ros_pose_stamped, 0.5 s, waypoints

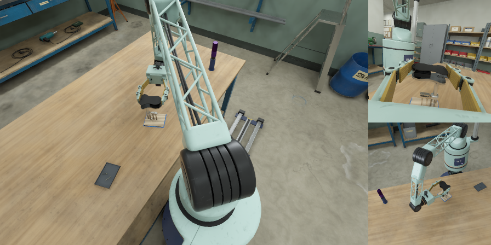R 493 -272 177, -46 89 0, 89 46 0, 113. Base. Camera 19 149 825, 31 -49 -82, -84 -54 0
pose: {position: {x: 0.4928, y: -0.2720, z: 0.1769}, orientation: {x: -0.366, y: -0.603, z: -0.369, w: 0.605}}
gripper: {position: 0.1132}
base: {forward: 0.0000, left: 0.0000, turn_left: 0.000}

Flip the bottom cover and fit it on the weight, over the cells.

pose: {position: {x: 0.4928, y: -0.2712, z: 0.1653}, orientation: {x: -0.367, y: -0.605, z: -0.368, w: 0.603}}
gripper: {position: 0.1041}
